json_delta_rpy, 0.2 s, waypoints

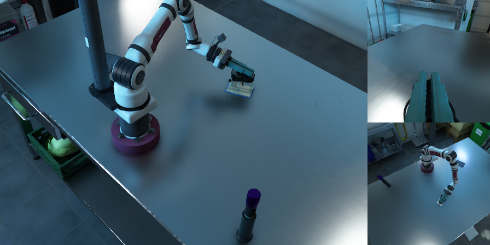R 471 -120 96, 34 -91 -23, -94 -35 0, 6. Camera -563 -808 1102, 48 49 -73, 72 -70 1

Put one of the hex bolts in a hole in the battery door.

{"arm": {"grip": 0.26}}
